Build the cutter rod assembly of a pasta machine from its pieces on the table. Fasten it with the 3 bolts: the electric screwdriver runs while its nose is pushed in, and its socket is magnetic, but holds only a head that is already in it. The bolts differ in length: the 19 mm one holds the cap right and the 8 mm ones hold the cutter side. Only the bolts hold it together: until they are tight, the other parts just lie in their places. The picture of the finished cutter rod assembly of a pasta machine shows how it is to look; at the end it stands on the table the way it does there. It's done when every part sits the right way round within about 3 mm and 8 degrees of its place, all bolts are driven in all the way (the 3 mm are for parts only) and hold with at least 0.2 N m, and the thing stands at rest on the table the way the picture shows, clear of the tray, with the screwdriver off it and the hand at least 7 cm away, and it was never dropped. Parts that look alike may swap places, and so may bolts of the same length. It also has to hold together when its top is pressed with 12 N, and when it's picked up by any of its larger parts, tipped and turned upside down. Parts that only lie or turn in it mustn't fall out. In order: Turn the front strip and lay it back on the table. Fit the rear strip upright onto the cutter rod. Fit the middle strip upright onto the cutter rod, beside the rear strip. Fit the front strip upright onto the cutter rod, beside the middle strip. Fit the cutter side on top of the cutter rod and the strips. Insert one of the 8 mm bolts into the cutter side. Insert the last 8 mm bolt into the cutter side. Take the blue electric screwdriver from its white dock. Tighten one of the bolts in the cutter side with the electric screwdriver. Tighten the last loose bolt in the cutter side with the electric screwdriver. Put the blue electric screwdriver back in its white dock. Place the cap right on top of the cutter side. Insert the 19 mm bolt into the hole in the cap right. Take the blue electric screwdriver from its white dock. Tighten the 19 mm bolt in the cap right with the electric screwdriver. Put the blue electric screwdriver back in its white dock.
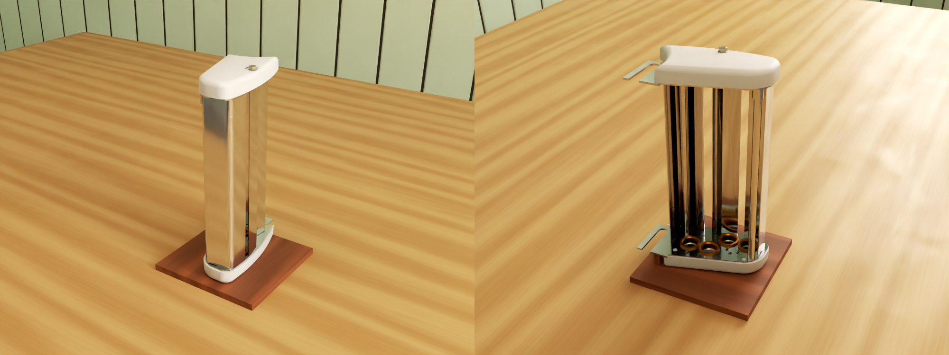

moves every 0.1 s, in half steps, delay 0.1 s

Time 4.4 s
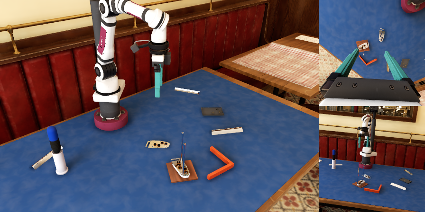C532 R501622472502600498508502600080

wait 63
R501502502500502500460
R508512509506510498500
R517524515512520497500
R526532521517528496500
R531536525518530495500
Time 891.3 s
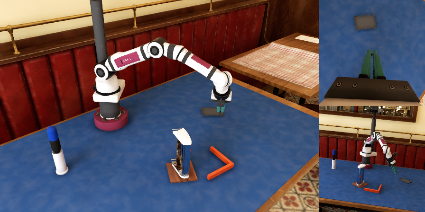C532 R569671514517585549597495476006

R455460410528514484500
R453462411527514482500
R453464414527514482500
R450462416526514481500
R448462417526514481500
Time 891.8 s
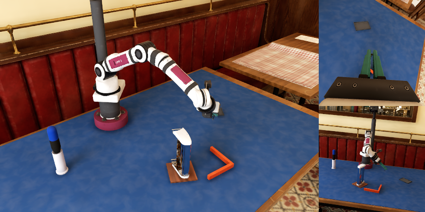C532 R557661492537567564591487461006

R446464418525516479500
R443466420525516479500
R440466422526518478500
R440468422525518476500
R442468426523518477500
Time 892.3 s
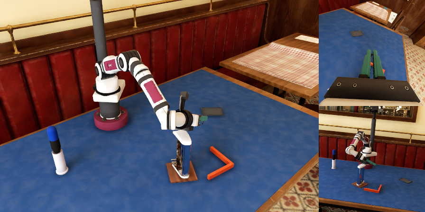C532 R544653473556546569582481446006

R441470431522518476500
R443474439522518476500
R448482446521518477500
R461496459515514483500
R479516478509506492500
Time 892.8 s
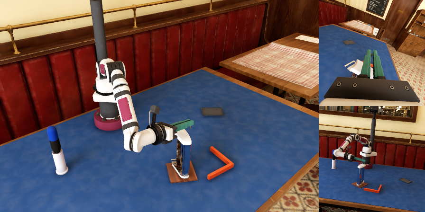C532 R529645455576516563565477428006

R493524493
hold
R500504500
hold
hold
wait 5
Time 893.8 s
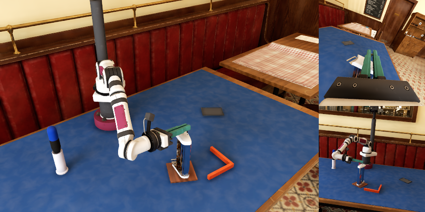C532 R527648453577513563564478427006

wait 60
R501502502
R504508502
R506510501
hold
R501502502
hold
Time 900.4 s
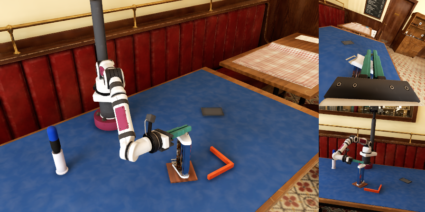C532 R528650453577513563564478427006

hold
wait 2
R499502498
hold
R499502498
R497502499
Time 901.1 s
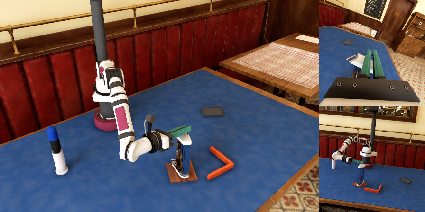C532 R528650454577513563564478427006

R496502498
R499502498
hold
hold
hold
hold
